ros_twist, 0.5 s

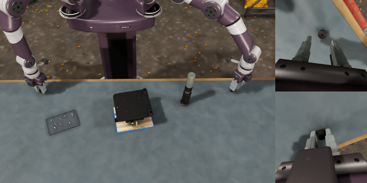R 328 -379 28, 0 0 -100, -35 -94 0, 23. L 348 630 58, 0 0 -100, -57 82 0, 46. Base. Camera 1145 117 1101, -59 1 -81, 2 100 -1

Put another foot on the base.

right_twist: {linear: {x: 0.057, y: 0.175, z: 0.079}, angular: {x: 0.01, y: -0.01, z: 0.29}}
right_gripper: {position: 0.020}
left_twist: {linear: {x: 0.000, y: 0.001, z: -0.001}, angular: {x: 0.00, y: 0.00, z: 0.00}}
left_gripper: {position: 0.046}
cmd_vel: {linear: {x: 0.000, y: 0.000}, angular: {z: 0.000}}
